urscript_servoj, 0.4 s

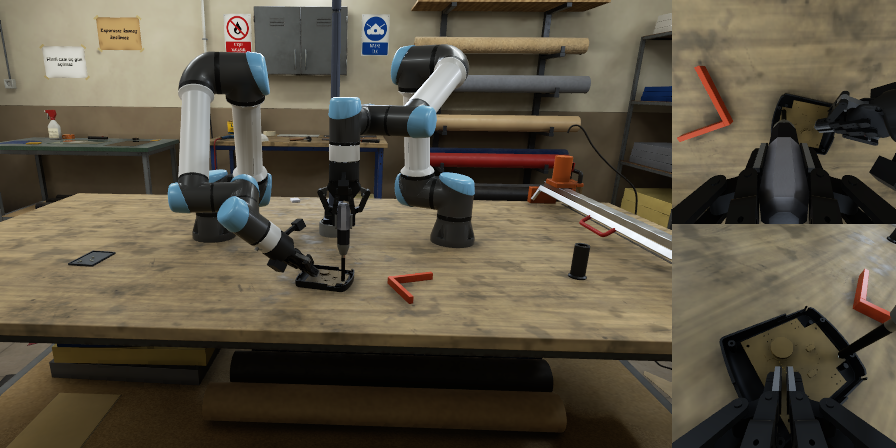R joints 11 26 116 119 47 42, 447 -43 798, -41 62 -67, 69 69 21, 4. L joints 28 11 102 112 90 28, 473 47 950, 0 0 -100, 0 -100 0, 31. Camera 1589 66 1260, -96 -3 -28, -4 100 1
servoj([0.1905, 0.4515, 2.0259, 2.0746, 0.8270, 0.7248]) # right
rq_move(242) # right
servoj([0.4928, 0.1877, 1.7778, 1.9618, 1.5723, 0.4924]) # left
rq_move(161) # left

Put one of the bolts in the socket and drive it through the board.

servoj([0.1915, 0.4538, 2.0285, 2.0847, 0.8295, 0.7266]) # right
rq_move(233) # right
servoj([0.4905, 0.1836, 1.7746, 1.9567, 1.5680, 0.4900]) # left
rq_move(190) # left
